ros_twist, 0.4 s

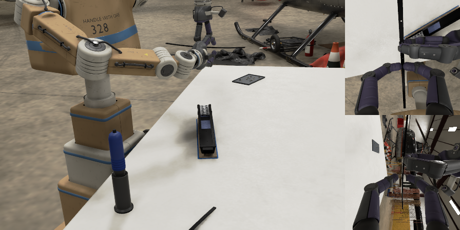R 452 117 269, -1 100 0, -2 0 100, 18, tips 0 -17 146, 0 17 147. L 411 127 266, 0 0 -100, 1 -100 0, 1, tips 0 9 130, 0 -9 130. Base. Camera 1002 -1115 558, -48 80 -37, 87 49 -6

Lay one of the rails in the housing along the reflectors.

right_twist: {linear: {x: -0.003, y: 0.013, z: 0.000}, angular: {x: 0.00, y: 0.00, z: 0.00}}
right_gripper: {position: 0.018}
right_thumb: {thumb_x: 0.000, thumb_y: 0.000, thumb_z: 0.000}
right_index: {index_x: 0.000, index_y: 0.000, index_z: 0.000}
left_twist: {linear: {x: 0.000, y: 0.000, z: 0.000}, angular: {x: 0.00, y: 0.00, z: 0.00}}
left_gripper: {position: 0.000}
left_thumb: {thumb_x: 0.000, thumb_y: 0.000, thumb_z: 0.000}
left_index: {index_x: 0.000, index_y: 0.000, index_z: 0.000}
cmd_vel: {linear: {x: 0.000, y: 0.000}, angular: {z: 0.000}}
